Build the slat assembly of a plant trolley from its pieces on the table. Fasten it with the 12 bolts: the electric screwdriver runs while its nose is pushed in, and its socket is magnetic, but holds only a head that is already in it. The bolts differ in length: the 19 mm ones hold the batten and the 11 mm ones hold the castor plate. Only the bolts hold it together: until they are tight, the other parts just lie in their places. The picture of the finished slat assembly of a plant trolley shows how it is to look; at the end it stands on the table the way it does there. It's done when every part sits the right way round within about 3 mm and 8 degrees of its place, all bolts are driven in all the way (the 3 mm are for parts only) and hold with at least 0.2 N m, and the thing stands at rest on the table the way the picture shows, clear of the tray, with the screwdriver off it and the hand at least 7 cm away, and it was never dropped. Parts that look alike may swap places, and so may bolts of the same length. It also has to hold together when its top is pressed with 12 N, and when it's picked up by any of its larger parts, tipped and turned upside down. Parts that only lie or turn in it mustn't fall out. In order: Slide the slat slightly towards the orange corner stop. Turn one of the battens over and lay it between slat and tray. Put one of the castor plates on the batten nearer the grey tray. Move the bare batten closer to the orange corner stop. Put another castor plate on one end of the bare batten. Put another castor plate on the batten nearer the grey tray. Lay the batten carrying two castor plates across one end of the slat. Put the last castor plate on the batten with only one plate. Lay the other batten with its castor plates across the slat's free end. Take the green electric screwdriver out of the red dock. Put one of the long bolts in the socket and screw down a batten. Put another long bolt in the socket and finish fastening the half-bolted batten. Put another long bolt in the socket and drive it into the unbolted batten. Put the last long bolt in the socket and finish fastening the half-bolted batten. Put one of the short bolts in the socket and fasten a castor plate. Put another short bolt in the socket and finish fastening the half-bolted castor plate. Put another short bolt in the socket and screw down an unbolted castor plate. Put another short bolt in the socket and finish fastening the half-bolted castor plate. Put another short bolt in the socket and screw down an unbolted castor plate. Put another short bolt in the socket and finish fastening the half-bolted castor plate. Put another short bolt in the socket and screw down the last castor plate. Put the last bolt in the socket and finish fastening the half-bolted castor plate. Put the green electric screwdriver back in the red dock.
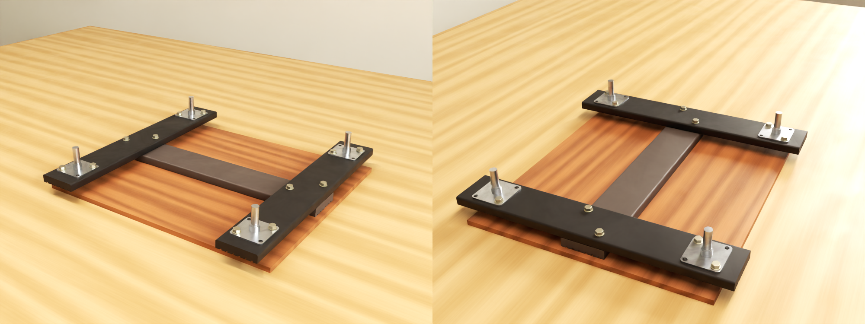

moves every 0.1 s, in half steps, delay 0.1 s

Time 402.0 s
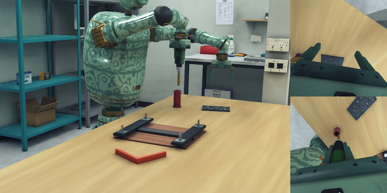C511 R548558800500600500569500428030e520496735 L611592832499600500597501477110e574526895

R539486419500542500500 L530544484
R543492411500548500500 L520528490501496497500
R545496406500550500500 L508514495
R544496404500550500500 L503504498
